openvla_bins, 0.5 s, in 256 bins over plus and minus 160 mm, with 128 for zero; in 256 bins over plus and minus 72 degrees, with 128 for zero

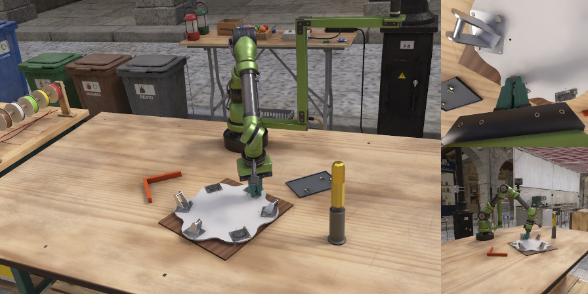R 106 133 1364, 9 76 64, -99 16 -6, 8. Camera 783, -10 -89 -45

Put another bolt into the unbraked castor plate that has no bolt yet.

129 130 128 128 128 128 16
